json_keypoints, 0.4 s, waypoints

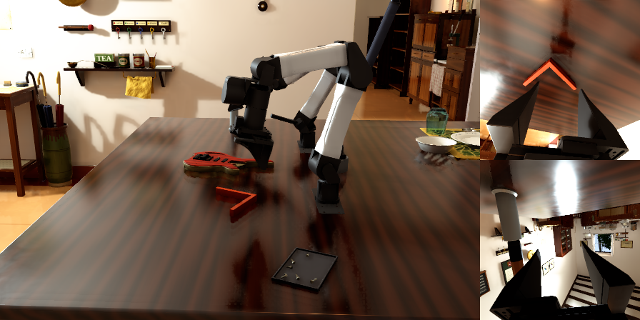R 365 -461 888, 85 -41 -34, 40 91 -11, 75. L 250 348 888, 18 2 -98, -18 98 -1, 72. Camera 263 1599 1262, 4 -96 -28, -100 -4 1
{"right": {"points": [263.3, -411.8, 928.2, 346.0, -504.2, 892.8, 383.8, -417.9, 882.7]}, "left": {"points": [228.5, 345.3, 1005.5, 242.2, 393.1, 887.0, 258.4, 302.6, 888.1]}}

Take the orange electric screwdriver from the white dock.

{"right": {"points": [246.8, -475.1, 909.4, 301.8, -590.5, 891.5, 366.0, -520.8, 890.6]}, "left": {"points": [228.5, 345.2, 1005.5, 242.2, 393.1, 887.1, 258.4, 302.7, 888.0]}}
